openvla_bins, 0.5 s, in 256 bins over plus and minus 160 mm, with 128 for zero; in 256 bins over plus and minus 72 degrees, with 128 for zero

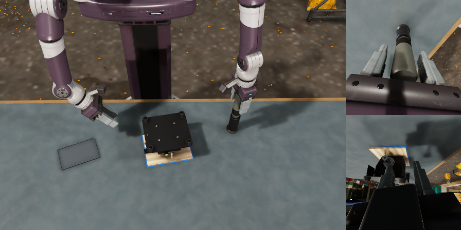R -222 15 1209, 64 49 59, -17 -66 74, 40. L 243 -43 1187, 1 58 81, -32 -77 55, 60. Base. Camera 1101, -1 -59 -81

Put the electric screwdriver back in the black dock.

92 107 118 113 90 113 108 128 82 81 128 128 128 163 128 128 128
